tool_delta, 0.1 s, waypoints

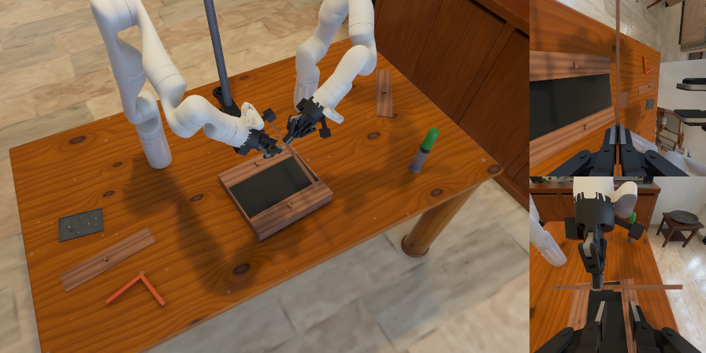R 29 858 720, 64 70 32, 45 -1 -89, 30. L 83 915 797, -63 71 -32, -63 -71 -33, 3. Camera 1966, 0 82 58, 100 -1 0

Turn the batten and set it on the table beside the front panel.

R499501500500499502500 L501500499500501500497
